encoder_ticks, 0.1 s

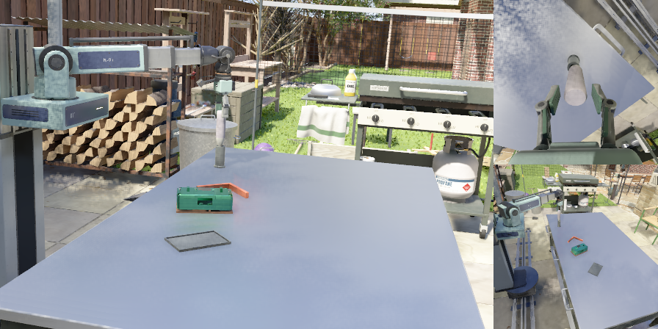R joints -33 94 84 84 1 -94 -4, 568 350 217, -1 2 -100, -61 79 2, 56. Torso joints 675. Base. Camera 1143 -1907 555, -20 95 -23, 98 21 5
1667,3113,84,84,2058,976,2000,56,675,0,0,2048

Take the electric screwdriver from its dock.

1667,3107,84,84,2058,983,2000,56,675,0,0,2048
